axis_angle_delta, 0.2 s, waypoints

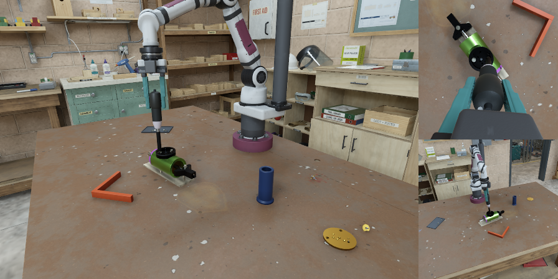R 413 4 238, 5 7 -100, 86 -50 1, 37. Camera 679 774 408, -48 -80 -35, -85 52 -3

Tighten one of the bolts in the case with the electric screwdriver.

position: 0.0 0.0 -0.2; rotation: -0.52 0.84 0.15 0.1; gripper: 2.7
